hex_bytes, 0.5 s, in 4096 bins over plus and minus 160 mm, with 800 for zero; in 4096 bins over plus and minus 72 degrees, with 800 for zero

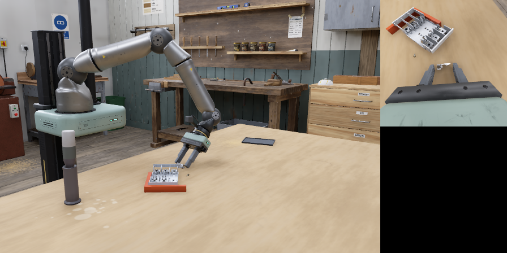R -29 413 1228, -51 71 -49, -69 0 72, 46. Base. Camera 430, 0 22 98, 100 0 0

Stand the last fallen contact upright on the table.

80680A80680A8007F5A41800800800
